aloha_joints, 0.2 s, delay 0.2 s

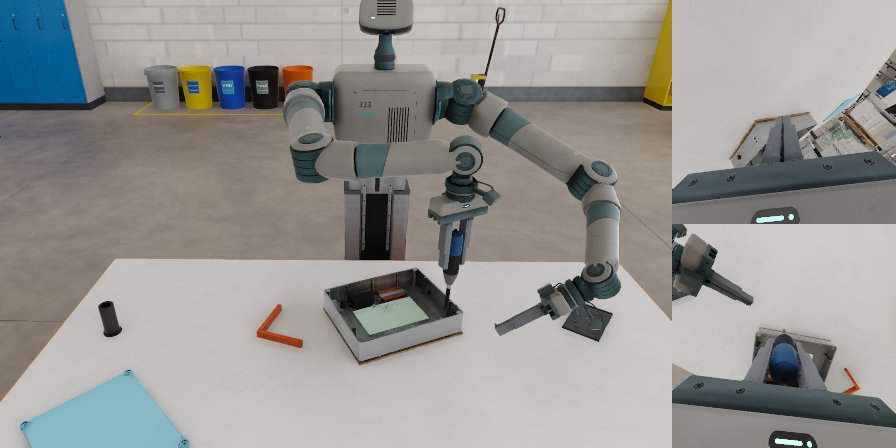R joints 86 -3 -81 77 -96 98 53, 596 137 281, -1 -1 -100, 44 -90 0, 37. L joints 52 54 -74 75 132 -62 52, 600 279 84, -1 -82 -58, 85 -31 43, 2. Torso joints 772. Base. Camera 1604 -110 896, -89 -2 -46, -2 100 -1
[0.904, 0.943, -1.284, 1.304, 2.304, -1.089, 0.908, 0.02, 1.499, -0.051, -1.418, 1.338, -1.674, 1.709, 0.921, 0.29, 0.772, 0.000, 0.000, 0.000]

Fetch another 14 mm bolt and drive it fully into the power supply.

[0.938, 0.847, -1.336, 1.254, 2.438, -1.048, 1.361, 0.03, 1.513, -0.160, -1.431, 1.125, -1.695, 1.681, 0.809, 0.00, 0.770, 0.000, 0.000, 0.000]
